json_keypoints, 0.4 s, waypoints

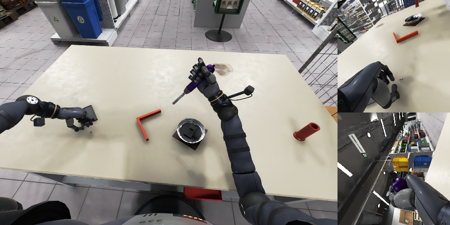R 553 -54 1076, -8 70 71, 99 15 -4, 0, tips 33 60 105, 20 36 72, 6 35 71, -9 32 64, -22 31 61. L 448 420 776, -18 -14 -97, -64 77 0, 2, tips 18 -34 107, 18 -60 108, 6 -43 74, -10 -40 66, -21 -39 60. Base. Camera 125 5 1359, 60 4 -80, 7 -100 0
{"right": {"points": [562.4, -137.7, 990.9, 543.3, -55.5, 1076.8, 563.0, -52.4, 1075.9], "thumb": [33.5, 59.5, 105.3], "index": [19.9, 36.0, 72.5], "middle": [5.5, 35.1, 71.3], "ring": [-9.4, 32.0, 64.4], "little": [-21.5, 30.9, 61.1]}, "left": {"points": [468.6, 437.4, 892.5, 440.6, 428.6, 775.6, 454.6, 411.5, 775.6], "thumb": [17.9, -34.3, 106.7], "index": [18.2, -59.6, 108.2], "middle": [6.4, -43.1, 74.2], "ring": [-9.9, -39.8, 66.0], "little": [-21.1, -38.9, 59.8]}, "base": [0.0, 0.0, 0.000]}

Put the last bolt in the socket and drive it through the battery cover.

{"right": {"points": [562.3, -137.4, 991.6, 543.4, -55.5, 1077.8, 563.1, -52.4, 1076.9], "thumb": [33.7, 73.6, 97.0], "index": [20.7, 43.8, 51.0], "middle": [5.5, 43.1, 51.3], "ring": [-10.1, 40.8, 53.1], "little": [-22.4, 41.6, 49.7]}, "left": {"points": [467.8, 434.9, 891.8, 439.5, 426.9, 774.9, 453.0, 409.4, 774.9], "thumb": [17.9, -35.1, 105.8], "index": [18.2, -59.3, 108.1], "middle": [6.3, -43.2, 74.4], "ring": [-9.9, -39.8, 65.1], "little": [-21.9, -39.9, 58.8]}, "base": [0.0, 0.0, -0.001]}
